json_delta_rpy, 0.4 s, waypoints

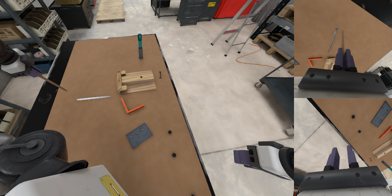R 402 -203 293, -8 21 -97, -36 90 23, 24. L 128 680 311, 11 17 -98, 47 86 20, 7. Base. Head 40 60. Camera 211 43 666, 38 32 -87, 64 -77 0

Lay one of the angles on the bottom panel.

{"right": {"position": {"x": 7.6, "y": 81.1, "z": -25.6}, "rotation": {"roll": 17.9, "pitch": -6.8, "yaw": 24.0}}, "left": {"position": {"x": 27.0, "y": -43.6, "z": 16.7}, "rotation": {"roll": -4.4, "pitch": 2.8, "yaw": -8.2}, "grip": 0.00}, "base": {"forward": 0.1, "left": 0.0, "turn_left": 0.0}, "head": {"pan": -0.1, "tilt": 0.0}}
